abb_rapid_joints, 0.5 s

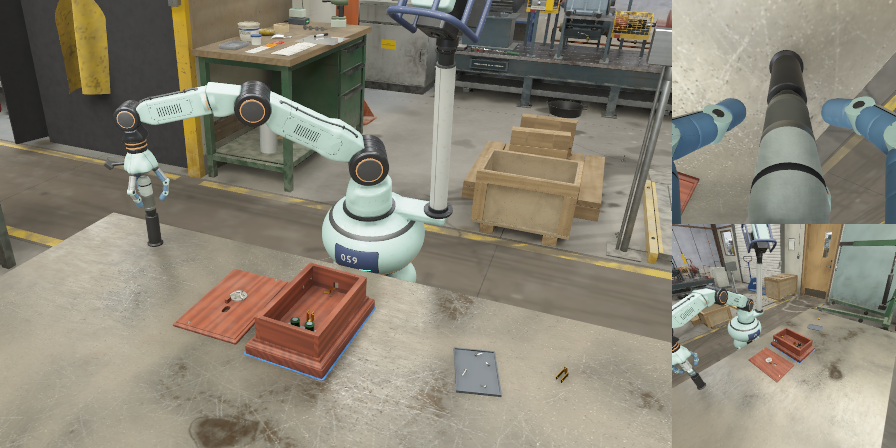R joints 65 50 48 10 82 114, 269 -577 157, -4 7 -100, -100 0 4, 61, tips 0 -39 147, 33 19 147, -34 19 147. Torso joints 180. Base. Camera 1561 565 907, -82 -34 -45, -39 92 2
MoveAbsJ [64.6,50.4,47.5,9.8,81.8,113.9], vmax, fine, tool0;
g_MoveTo 61.2;
Set_thumb [0.0,-38.6,147.0];
Set_index [33.2,19.1,146.6];
Set_middle [-33.8,19.4,146.6];
Set_torso [180.0];
Set_base [0.0,0.0,0.0];

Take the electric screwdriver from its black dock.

MoveAbsJ [64.2,50.6,50.5,9.8,78.5,113.6], vmax, fine, tool0;
Set_thumb [0.0,-38.5,146.9];
Set_index [33.3,19.1,146.5];
Set_middle [-34.0,19.4,146.6];
Set_base [0.0,-0.1,0.0];
